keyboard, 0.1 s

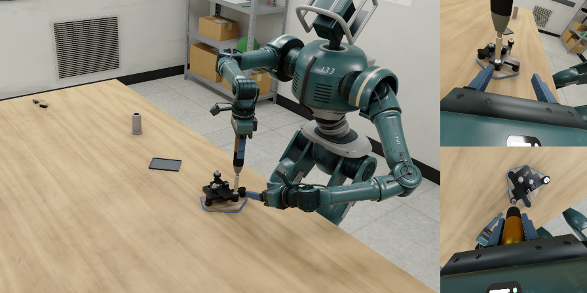R 104 726 1313, 0 100 0, -14 0 99, 34. L 180 850 1288, -58 37 73, 78 0 62, 80. Base. Camera 948, 3 48 88, 100 -6 0

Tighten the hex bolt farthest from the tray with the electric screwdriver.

R> f2 x33
